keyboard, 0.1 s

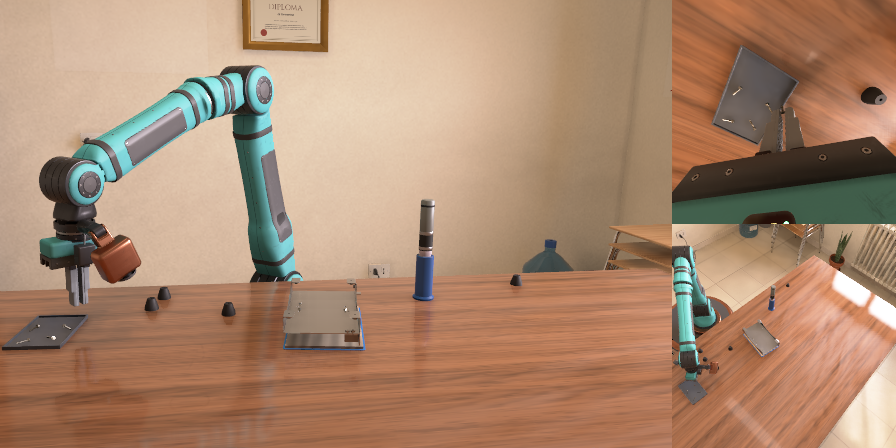R -482 361 998, -4 100 3, 64 0 76, 6. Base. Camera 418, 0 21 98, 100 -2 0

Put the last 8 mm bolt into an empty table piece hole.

> d25 r2 w1 k2 q2 l2 x6
